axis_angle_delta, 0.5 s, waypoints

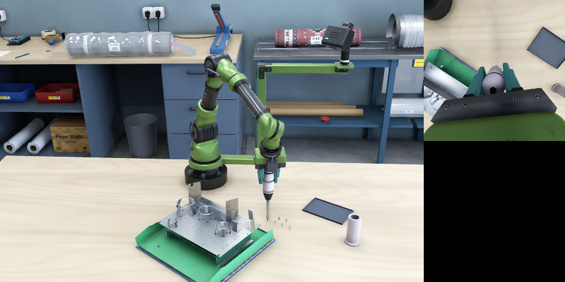R 257 244 161, -32 -5 -95, -17 99 1, 38. Camera 1553 246 907, -90 -13 -42, -12 99 -4

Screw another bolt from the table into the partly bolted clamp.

position: 0.8 -0.4 5.0; gripper: 2.8
